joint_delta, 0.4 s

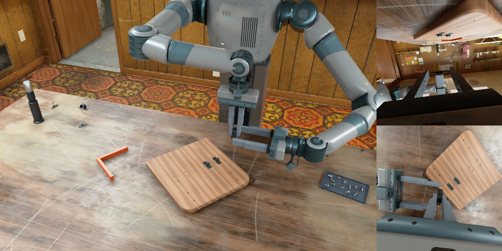R joints 90 6 -94 98 -91 87 92, 523 88 163, -1 -1 -100, 1 -100 1, 15. L joints 28 47 -47 99 145 -53 -92, 523 101 148, 0 -100 0, 100 0 -4, 68. Torso joints 693. Base. Camera 1486 259 857, -77 -28 -57, -33 94 -1

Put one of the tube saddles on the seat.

R503493503471506504447485 L463532560459514413479503 B500500500
